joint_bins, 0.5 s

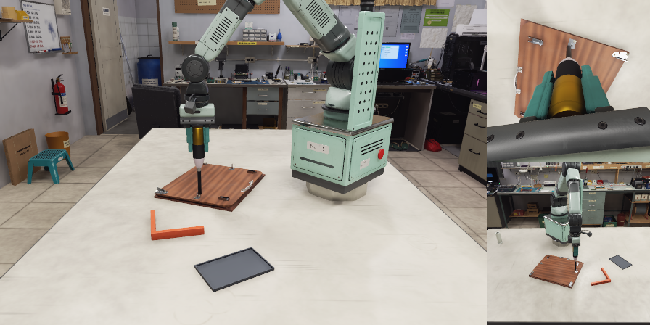R joints -70 39 -13 106 15 36 87, 231 385 175, 0 1 -100, 62 78 0, 34. Camera -596 1012 487, 67 -66 -33, -70 -72 1

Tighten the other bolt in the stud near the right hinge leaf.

128 129 128 128 128 126 128 1
